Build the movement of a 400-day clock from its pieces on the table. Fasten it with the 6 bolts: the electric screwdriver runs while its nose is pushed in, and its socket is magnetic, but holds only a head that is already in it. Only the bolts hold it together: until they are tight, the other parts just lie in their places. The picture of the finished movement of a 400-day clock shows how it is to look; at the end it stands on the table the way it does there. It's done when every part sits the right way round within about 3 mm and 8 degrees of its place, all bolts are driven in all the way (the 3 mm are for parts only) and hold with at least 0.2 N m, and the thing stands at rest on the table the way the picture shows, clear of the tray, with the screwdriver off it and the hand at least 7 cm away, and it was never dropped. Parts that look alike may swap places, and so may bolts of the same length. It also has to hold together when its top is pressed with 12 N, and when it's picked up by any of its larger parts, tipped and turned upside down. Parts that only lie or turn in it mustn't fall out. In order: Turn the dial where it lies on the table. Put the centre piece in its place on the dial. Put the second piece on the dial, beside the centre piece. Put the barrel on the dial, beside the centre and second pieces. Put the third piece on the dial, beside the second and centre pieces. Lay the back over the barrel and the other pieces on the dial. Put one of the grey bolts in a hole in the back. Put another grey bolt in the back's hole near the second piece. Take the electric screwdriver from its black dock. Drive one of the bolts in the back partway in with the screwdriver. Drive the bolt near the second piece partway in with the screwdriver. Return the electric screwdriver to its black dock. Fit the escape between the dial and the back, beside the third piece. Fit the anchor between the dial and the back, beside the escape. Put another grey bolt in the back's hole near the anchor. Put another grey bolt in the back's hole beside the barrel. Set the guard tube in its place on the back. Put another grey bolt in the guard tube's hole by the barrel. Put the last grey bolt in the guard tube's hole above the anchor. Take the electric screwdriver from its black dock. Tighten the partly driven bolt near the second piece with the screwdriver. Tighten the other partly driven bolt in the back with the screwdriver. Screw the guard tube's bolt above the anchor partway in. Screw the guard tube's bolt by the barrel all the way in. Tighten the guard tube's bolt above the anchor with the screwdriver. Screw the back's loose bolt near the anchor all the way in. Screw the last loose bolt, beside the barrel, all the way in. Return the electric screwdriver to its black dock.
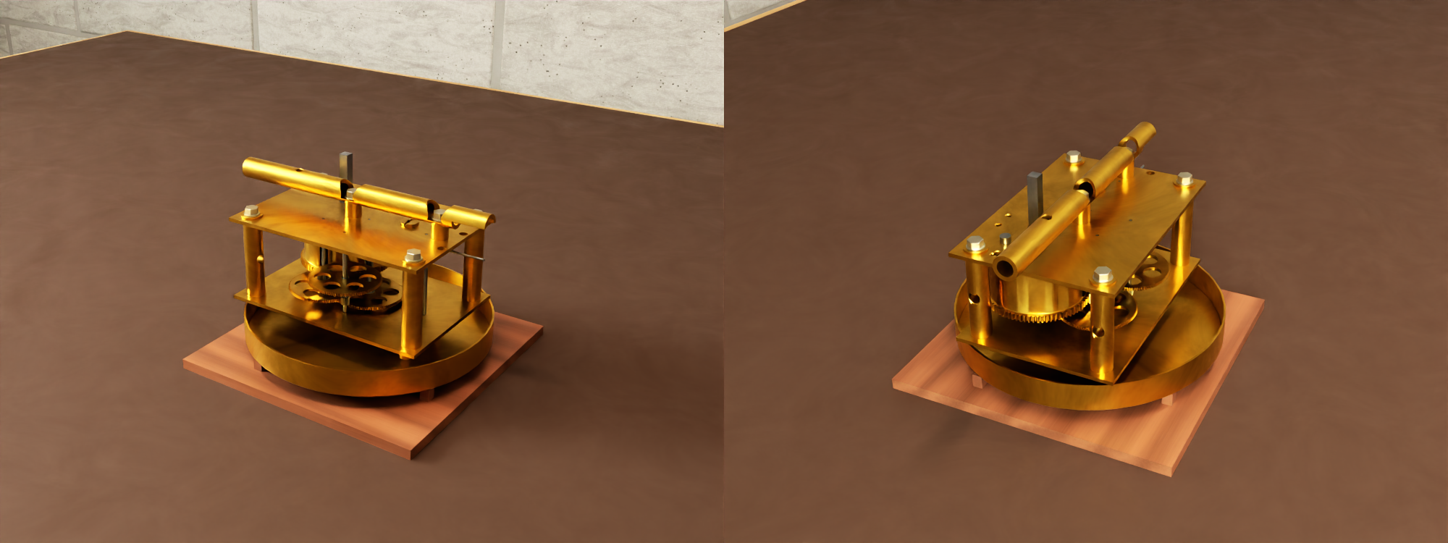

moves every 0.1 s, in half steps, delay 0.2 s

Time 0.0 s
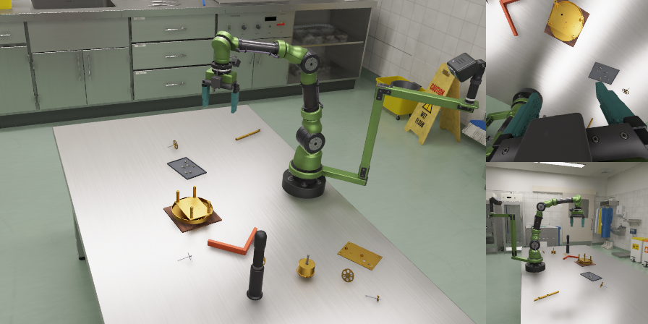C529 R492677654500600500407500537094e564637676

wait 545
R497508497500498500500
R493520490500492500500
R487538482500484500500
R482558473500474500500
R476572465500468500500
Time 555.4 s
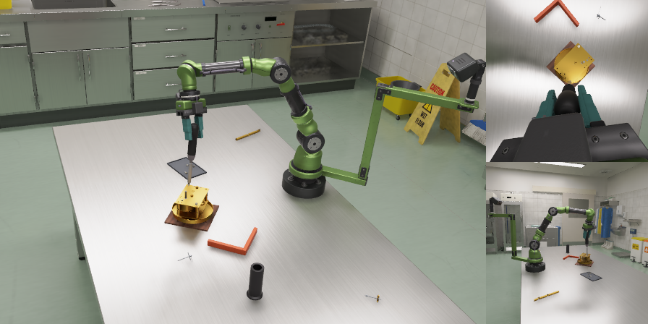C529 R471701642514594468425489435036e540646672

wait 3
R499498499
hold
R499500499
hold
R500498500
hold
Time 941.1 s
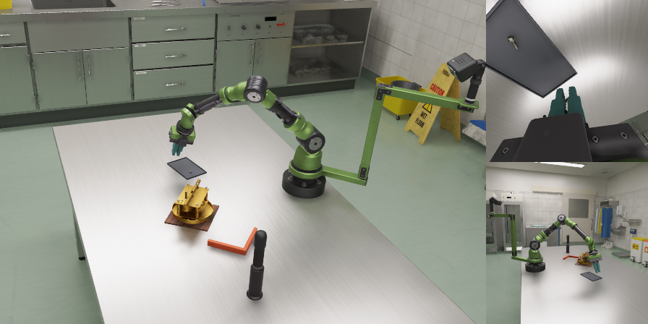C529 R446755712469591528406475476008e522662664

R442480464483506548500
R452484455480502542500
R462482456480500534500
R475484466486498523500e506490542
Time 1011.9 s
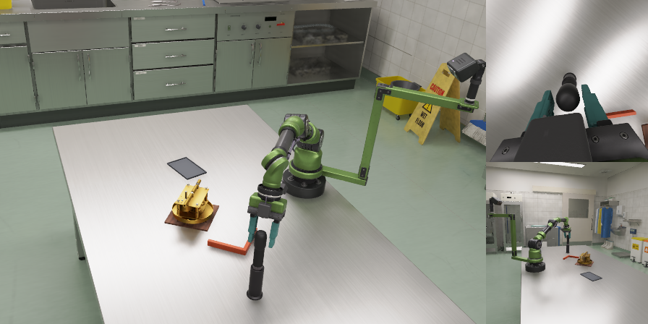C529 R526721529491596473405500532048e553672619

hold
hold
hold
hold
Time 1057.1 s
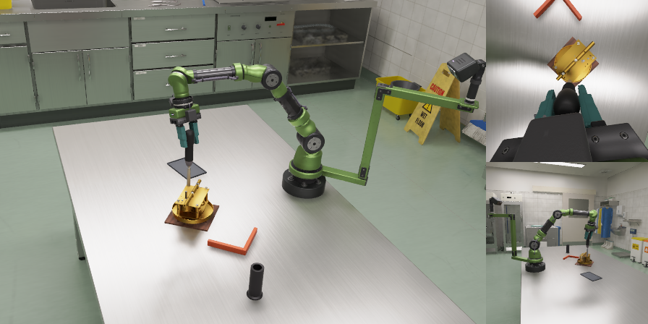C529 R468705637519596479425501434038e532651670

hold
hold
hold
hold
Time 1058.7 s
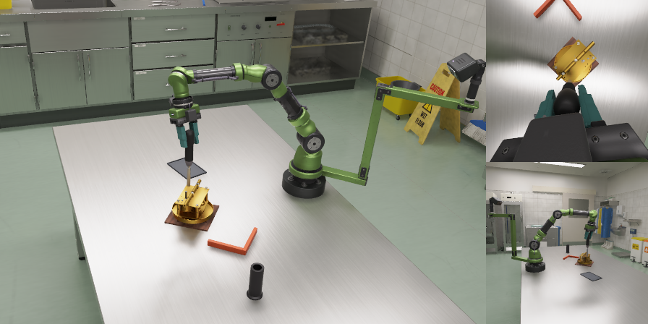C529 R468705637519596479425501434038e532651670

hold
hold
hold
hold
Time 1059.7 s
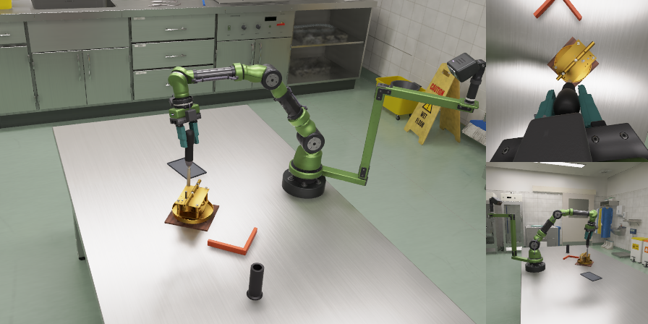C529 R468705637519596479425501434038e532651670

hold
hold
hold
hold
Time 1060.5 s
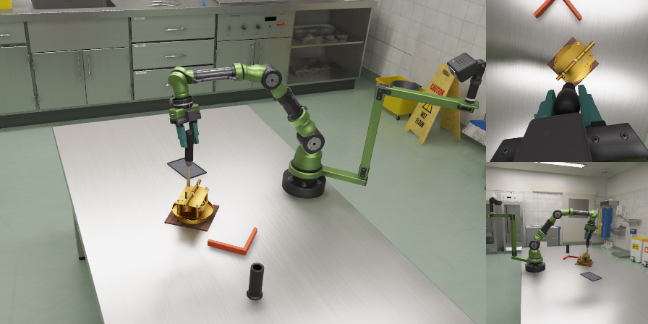C529 R468705637519596479425501434038e532651670

hold
hold
hold
hold
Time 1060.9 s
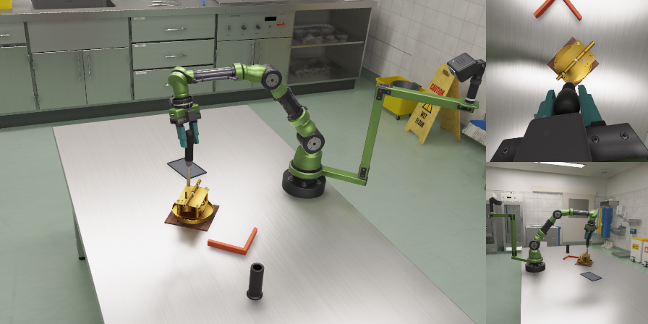C529 R468705637519596479425501434038e532651670

hold
hold
hold
hold
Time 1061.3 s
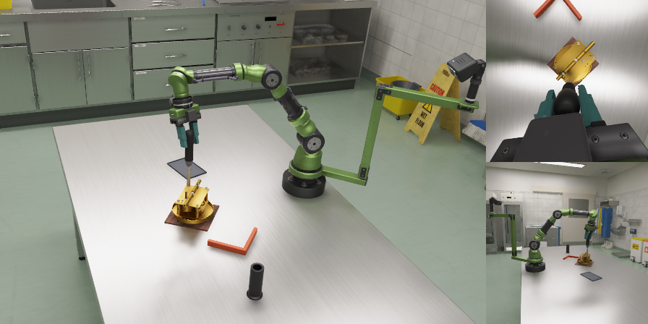C529 R468705637519596479425501434038e532651670

hold
hold
hold
hold
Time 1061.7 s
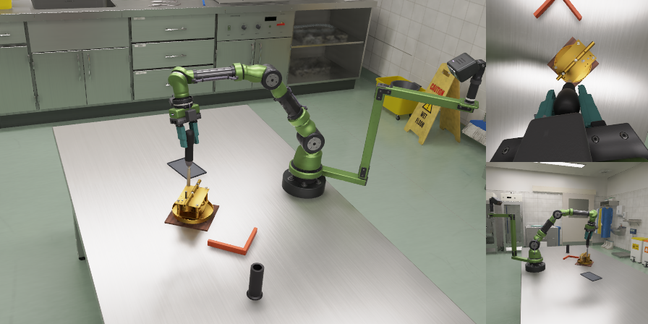C529 R468705637519596479425501434038e532651670

hold
hold
R499508501
R499506501
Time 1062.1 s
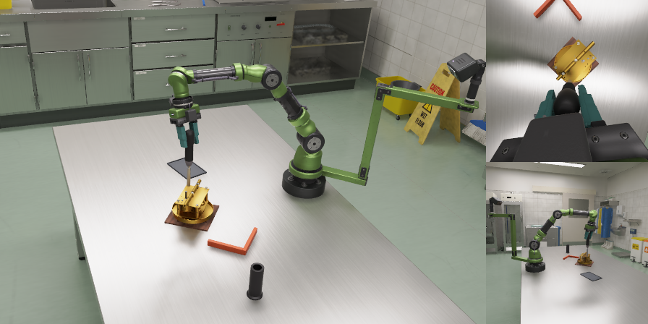C529 R468705637519596479425501434038e532651670

R499502501
R499502501
R499502501
hold
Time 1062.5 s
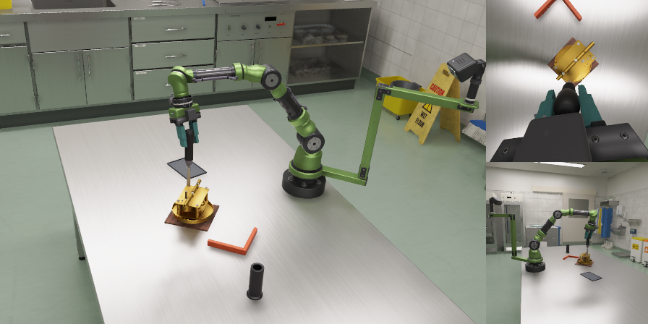C529 R468704637519596479425501434038e532651670

hold
hold
hold
hold
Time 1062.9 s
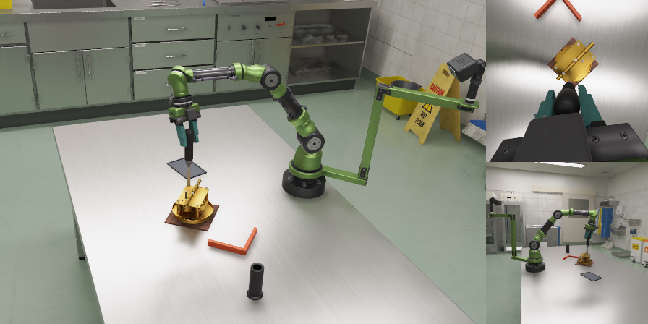C529 R468704637519596479425501434038e532652670

hold
hold
hold
hold
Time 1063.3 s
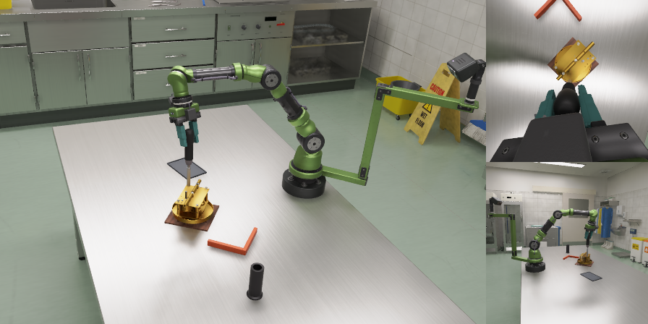C529 R468704637519596479425501434038e532652670

hold
hold
hold
hold
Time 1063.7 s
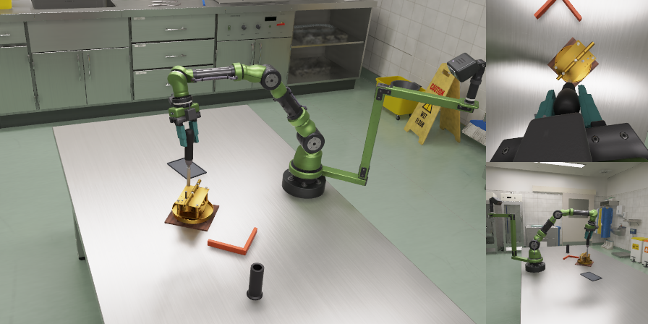C529 R468704637519596479425501434038e532652670

hold
R500506500
R500508500
R500508500
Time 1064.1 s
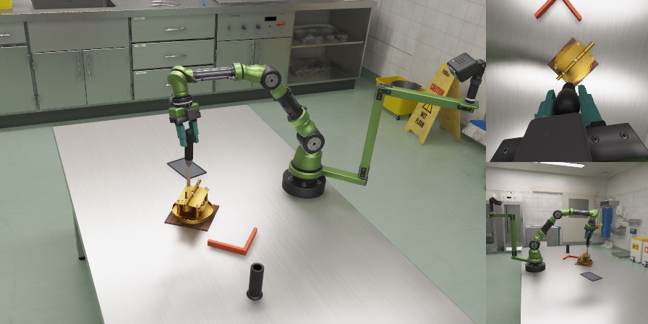C529 R468704637519596479425501434038e532652670

R500510500
R500510500
R500510500
R500510500
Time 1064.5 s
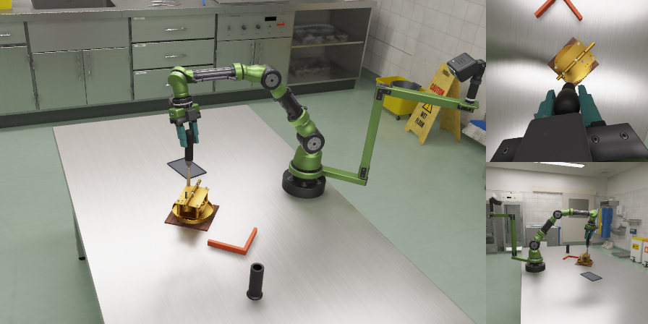C529 R468705637519596480426501433038e532652670

R499510501
R499510501
hold
hold
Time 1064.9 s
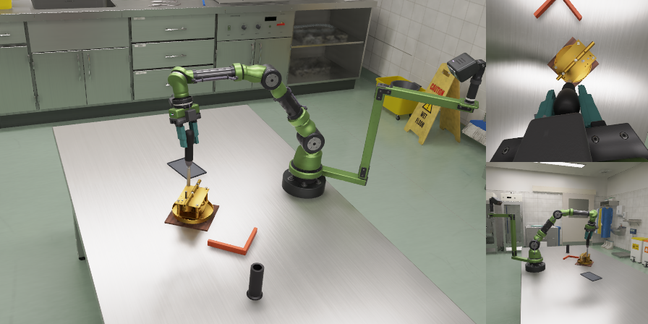C529 R468705637519596479425501434038e532651670

hold
hold
hold
hold
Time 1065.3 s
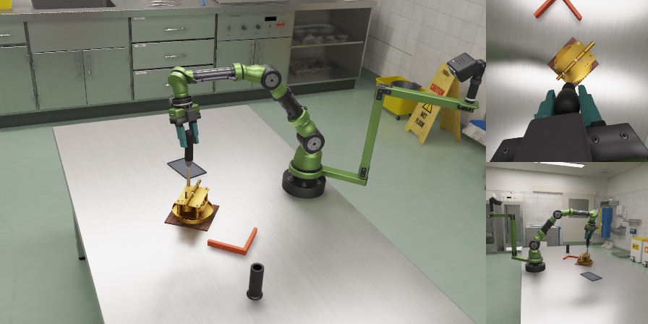C529 R468705637519596479425501434038e532652670

hold
hold
hold
hold
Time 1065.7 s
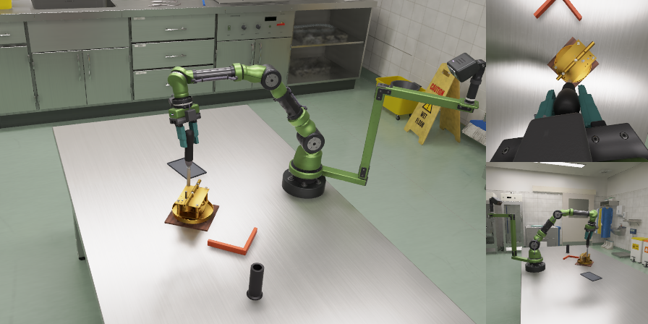C529 R468705637519596479425501434038e532652670

hold
hold
hold
hold
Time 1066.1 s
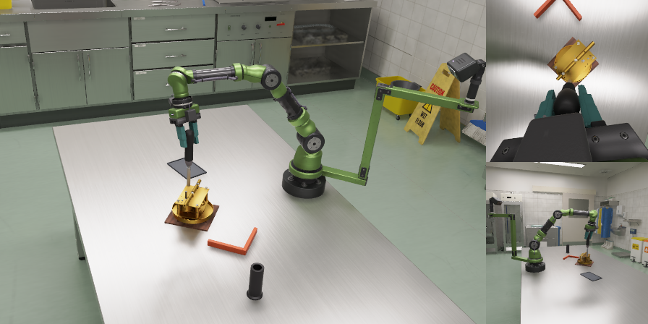C529 R468705637519596479425501434038e532652670

hold
hold
hold
hold
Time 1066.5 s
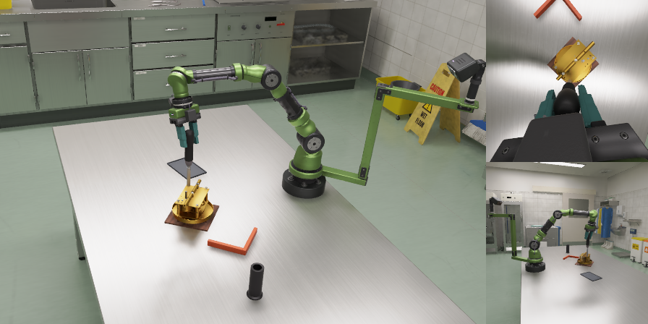C529 R468705637519596479425501434038e532652670

hold
hold
hold
hold
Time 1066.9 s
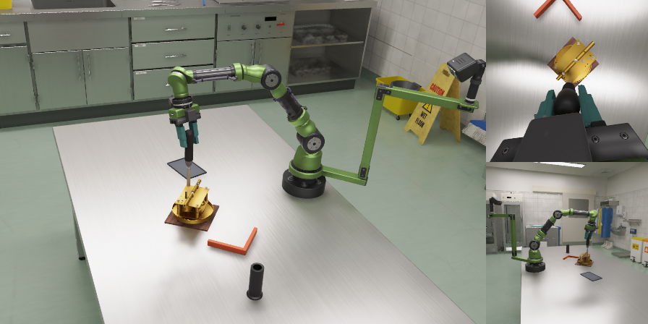C529 R468705637519596479425501434038e532652670

hold
hold
hold
hold
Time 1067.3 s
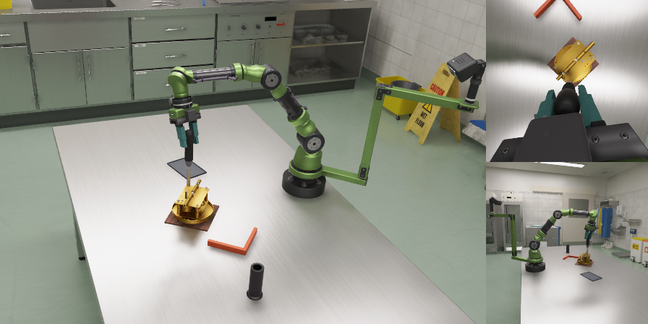C529 R468705637519596479425501434038e532652670

hold
hold
hold
hold
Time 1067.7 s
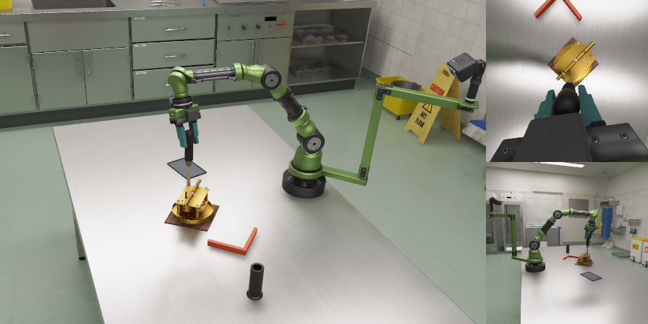C529 R468705637519596479425501434038e532652670

hold
hold
hold
hold
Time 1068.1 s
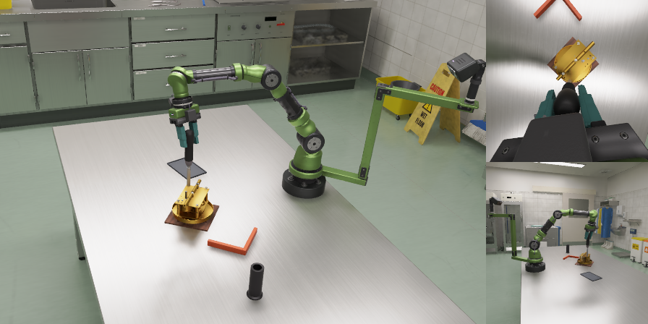C529 R468705637519596479425501434038e532652670

hold
hold
hold
hold
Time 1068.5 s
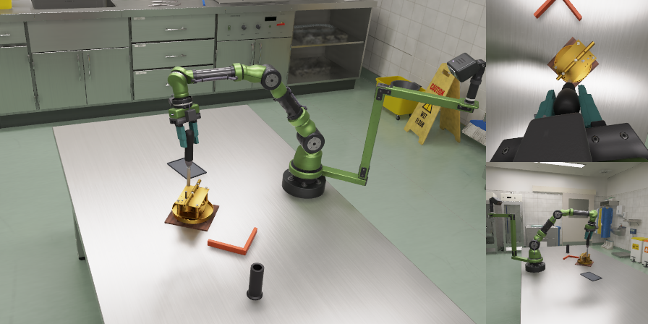C529 R468705637519596479425501434038e532652670

hold
hold
hold
hold
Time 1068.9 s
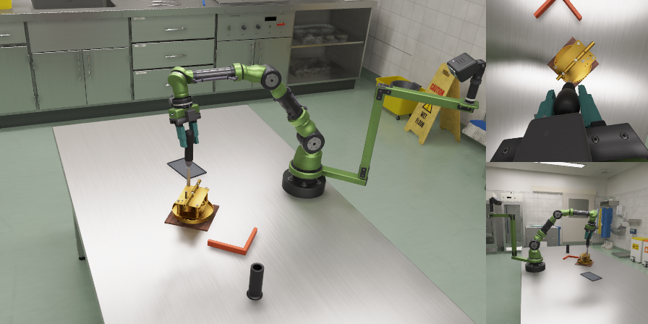C529 R468705637519596479425501434038e532652670

hold
hold
hold
hold
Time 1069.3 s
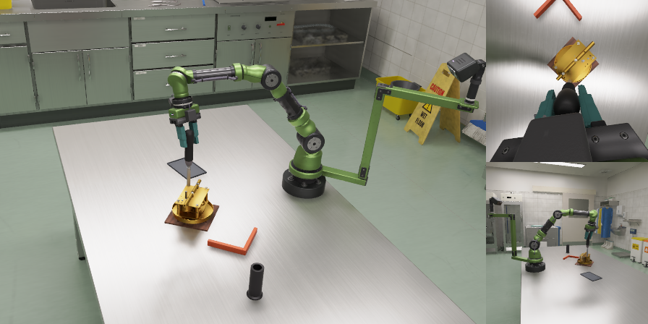C529 R468705637519596479425501434038e532652670

hold
hold
hold
R500504500
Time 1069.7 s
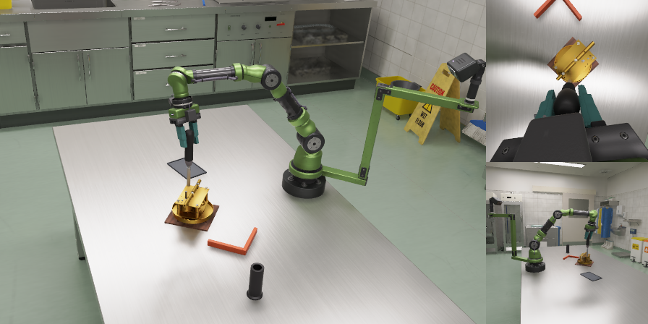C529 R468705637519596479425501434038e532652670

R500498500
R500492500
R500484500
R504466499
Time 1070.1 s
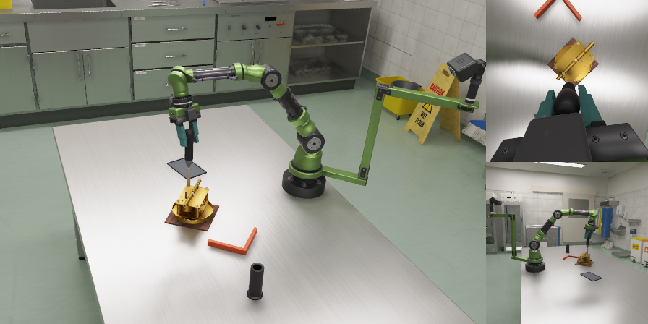C529 R468704637519596479425501434038e532652670

R511454497
R524464493
R537482486
R534500486
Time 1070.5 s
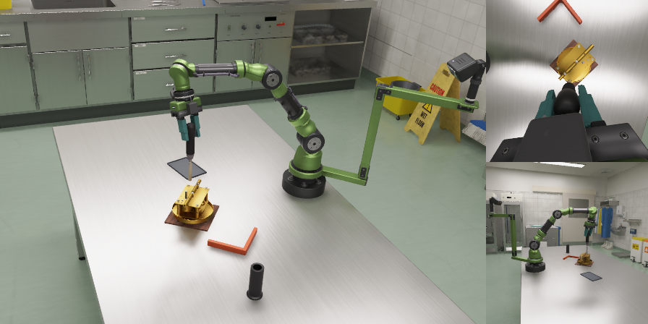C529 R470697637519596480425501434038e532651670

R520508492
R507508496
R501502499
hold
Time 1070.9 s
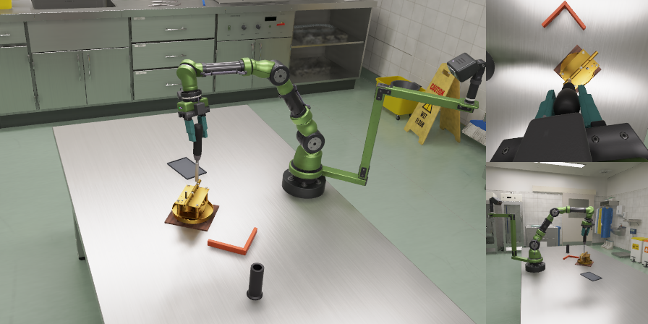C529 R476697634519596479425501434038e538647670

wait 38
R501500499
R501504499
R503506500
R503504500
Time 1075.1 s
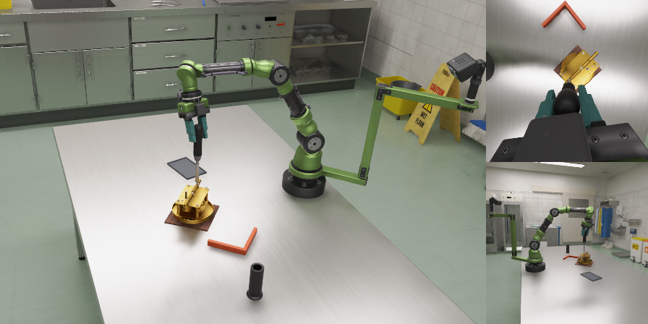C529 R476698634519596479425501434038e538647670

hold
hold
hold
hold
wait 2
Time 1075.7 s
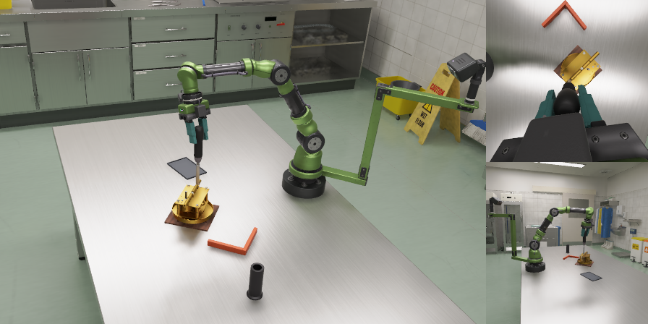C529 R476699634519596479425501434038e539647670

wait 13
R499500499
hold
hold
hold
hold
hold
hold
hold
hold
hold
hold
R500500500
R500502500499506501500
R501500499499518501500
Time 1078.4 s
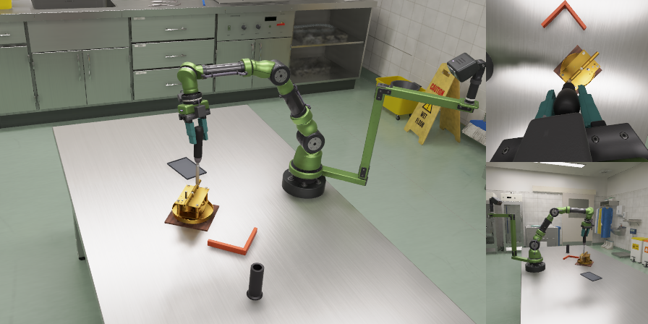C529 R476699634519596479425501434038e539647670

R499500499500528500500
R499500499500532500500
R499500499500532500500
R500500500500532500500
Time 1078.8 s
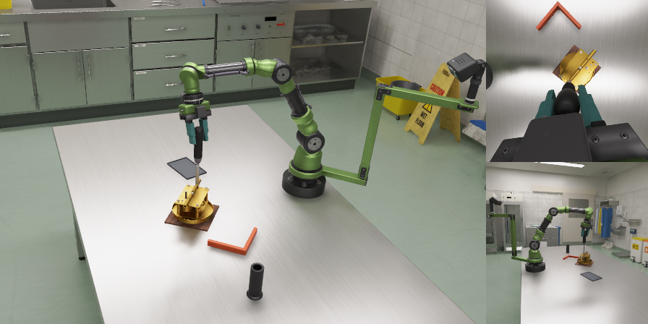C529 R476700634516596477417500444038e541646670

R499500501500532500500
R497498503501534499500
R496498501501534499500
R497498500500532500500
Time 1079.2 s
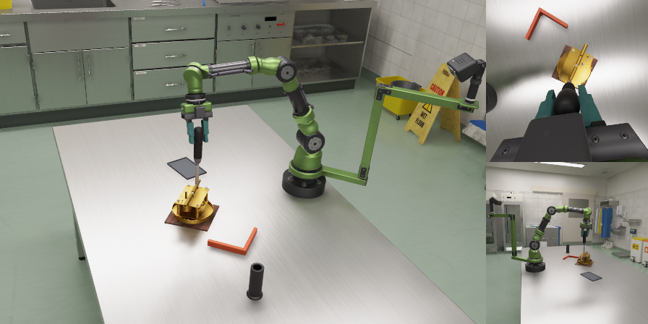C529 R476700634510596474406500466038e545644671

R500500500500532500500
R500498500500532500500
R500498500500532500500
R499500501500532500500
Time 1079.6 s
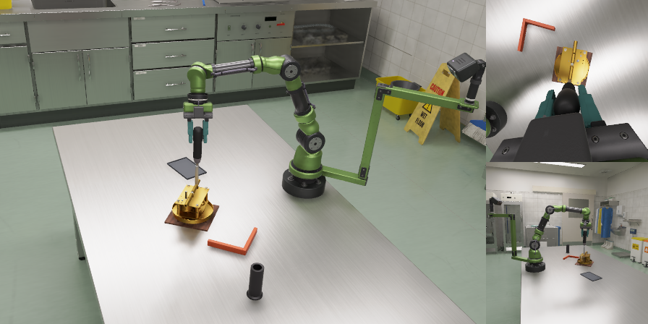C529 R475700634503596472400501490038e548642671

R497500500500528500500
R500500500
hold
hold
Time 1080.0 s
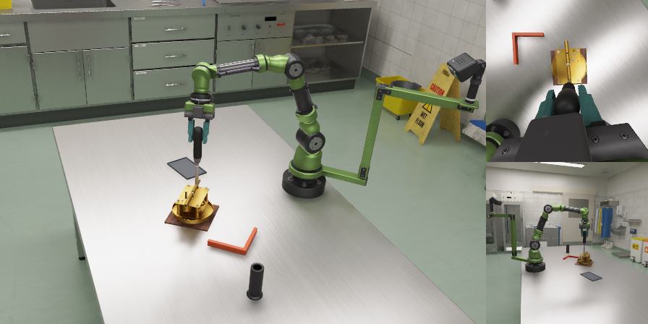C529 R475700634497596472401501514038e551641671

hold
hold
hold
hold
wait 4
